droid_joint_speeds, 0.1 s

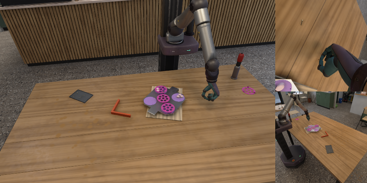R joints -10 50 1 90 0 24 -71, 583 80 58, 12 -54 -83, 26 83 -50, 0, tips 18 39 106, 19 52 108, 6 43 72, -10 40 64, -22 39 57. Torso joints 685. Base. Camera 1454 -401 877, -78 5 -62, 10 99 -4

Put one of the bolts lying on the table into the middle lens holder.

[-0.64, -0.04, -0.74, 0.47, -0.15, -0.90, 0.37, 1.00, 0.000, 0.000, 0.000, 0.000, 0.000, 0.000, 0.000, 0.000, 0.000, 0.000, 0.000, 0.000, 0.000, 0.000, 0.000, 0.000, 0.000, 0.000, 0.00]
